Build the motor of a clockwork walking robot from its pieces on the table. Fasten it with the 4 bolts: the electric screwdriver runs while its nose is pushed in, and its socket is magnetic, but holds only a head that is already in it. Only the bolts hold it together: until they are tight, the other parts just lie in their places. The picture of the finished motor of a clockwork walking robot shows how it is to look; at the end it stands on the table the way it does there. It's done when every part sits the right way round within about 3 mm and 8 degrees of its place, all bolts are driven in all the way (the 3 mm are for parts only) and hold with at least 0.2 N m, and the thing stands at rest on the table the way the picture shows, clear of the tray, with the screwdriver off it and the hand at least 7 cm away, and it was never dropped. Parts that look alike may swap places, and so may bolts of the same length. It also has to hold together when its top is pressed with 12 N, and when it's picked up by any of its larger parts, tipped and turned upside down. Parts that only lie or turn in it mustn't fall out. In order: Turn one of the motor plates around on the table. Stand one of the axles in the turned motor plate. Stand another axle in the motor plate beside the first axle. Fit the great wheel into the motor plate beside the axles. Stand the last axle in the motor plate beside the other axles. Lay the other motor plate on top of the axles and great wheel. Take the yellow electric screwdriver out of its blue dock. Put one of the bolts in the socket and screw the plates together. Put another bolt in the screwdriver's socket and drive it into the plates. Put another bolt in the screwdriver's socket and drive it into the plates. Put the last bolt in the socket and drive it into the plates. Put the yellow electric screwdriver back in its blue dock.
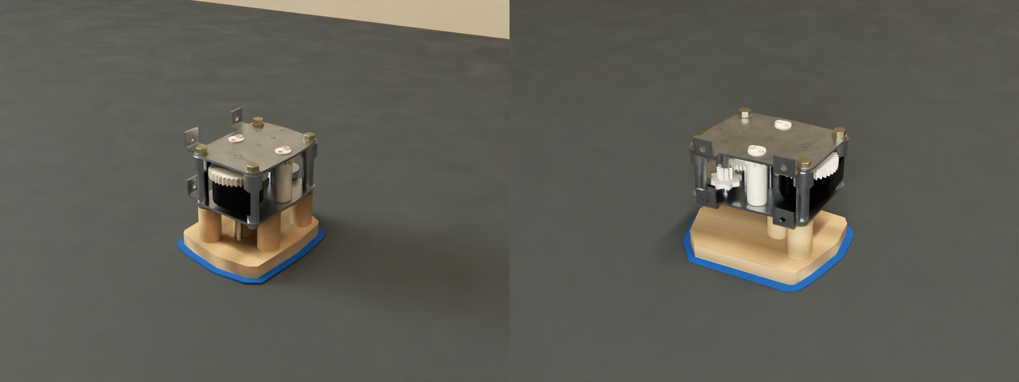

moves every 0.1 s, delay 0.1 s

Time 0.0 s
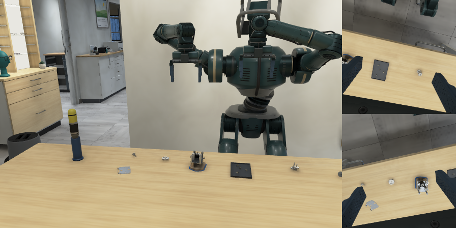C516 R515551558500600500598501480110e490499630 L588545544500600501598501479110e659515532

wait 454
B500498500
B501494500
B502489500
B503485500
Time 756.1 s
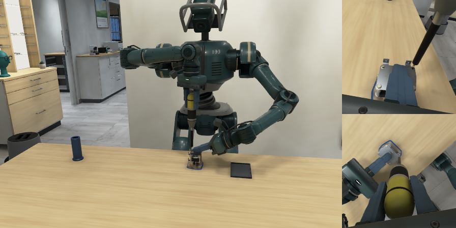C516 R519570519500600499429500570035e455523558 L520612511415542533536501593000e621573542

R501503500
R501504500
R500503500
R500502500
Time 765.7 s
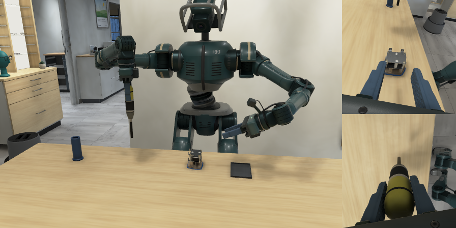C516 R450561528500600499506501600035e417527595 L548591500415542532536501593040e638561544

R450497506500518500500 L500501500
R450497506500518500500
R450497505500518501500
R449496505500518501500
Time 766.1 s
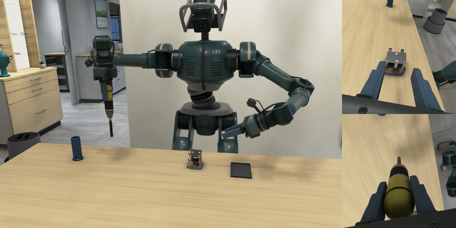C516 R428561530500600500533500594035e414527602 L548591500415542533536501593040e638561544

R449496506500518500500
R449496506500518500500
R451496505500518501500e499495504
R456496504500517501500
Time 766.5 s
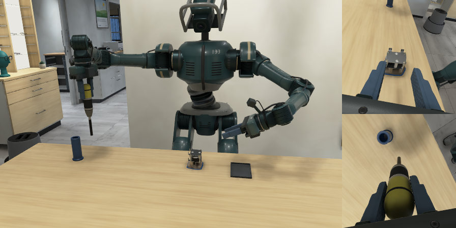C516 R409560533500600500554500584035e413527605 L548591500415542532536501593040e638561544

R467497503500512500500
R479499502500507500500
R491498500500503501500
R498498500
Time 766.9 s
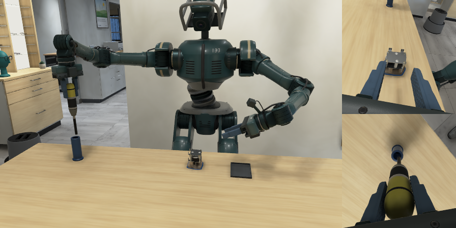C516 R393559535500600500570500572035e413526604 L548591500415542533536501593040e637560544

hold
hold
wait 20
R500500501
R500503501
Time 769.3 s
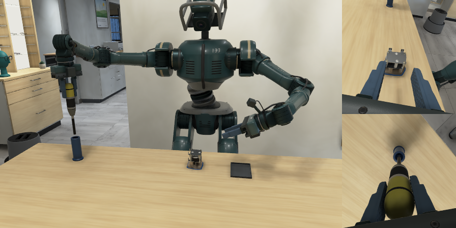C516 R393559534499600500570500572035e413526604 L548591500415542533536501593040e637560544

R500507501
R500512500
R500520500
R500528501
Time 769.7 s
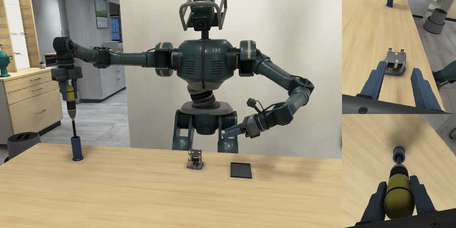C516 R393562535499600500570500572035e413527605 L548591500415542533536501593040e637560544

R500534501
R500536501
R500534500
R500528500
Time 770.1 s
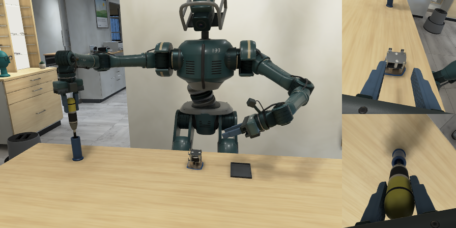C516 R393578535499600500570500572035e412533608 L548591500415542533536501593040e637560544

R501518501
R501510501
R500504500
R500502501
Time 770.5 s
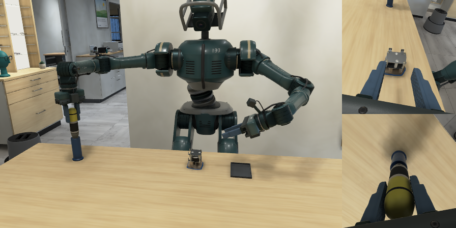C516 R393586535499600500570501572035e412534608 L548591500415542533536501593040e637560544

R500501501
hold
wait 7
R500501501500500500525
hold
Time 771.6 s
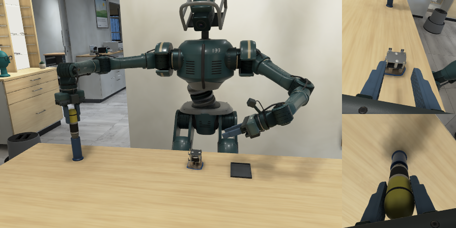C516 R393586535499600499570501572035e412535609 L548591500415542533536501593040e637560544

hold
hold
hold
hold
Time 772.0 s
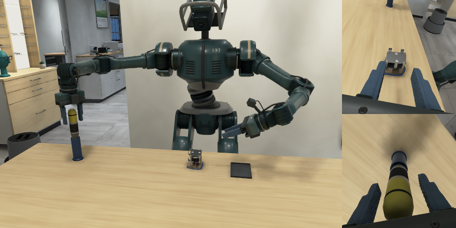C516 R393587535499600500570501572060e412535609 L548591500415542533536501593040e637560544

hold
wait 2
R500495500
R500489499
R500478499
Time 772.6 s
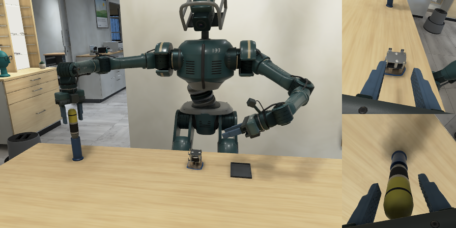C516 R393584535499600499570501572060e412534609 L548591500415542533536501593040e637560544

R501468500
R501463500
R500464501
R500473500
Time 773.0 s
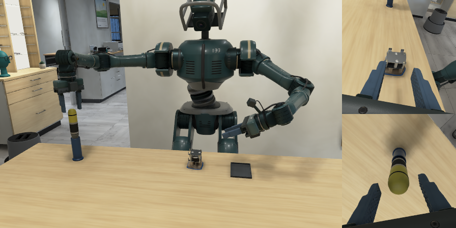C516 R393572535499600499570501572060e412531608 L548591500415542533536501593040e637560544

R500483500
R500492500
hold
hold
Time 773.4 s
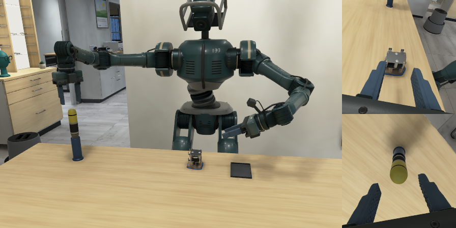C516 R393565535499600499570501572060e413529606 L548591500415542533536501593040e637560544

hold
hold
hold
hold
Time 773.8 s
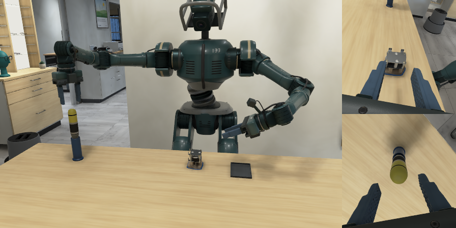C516 R393565535499600500570501572060e413529606 L548591500415542533536501593040e637560544

hold
hold
hold
hold
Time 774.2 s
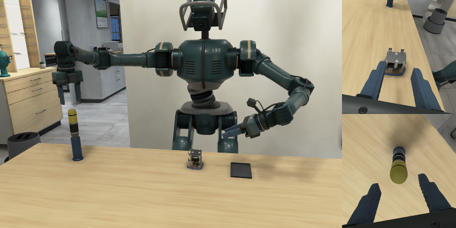C516 R393565535499600500570501572060e413529606 L548591500415542533536501593040e637560544

done
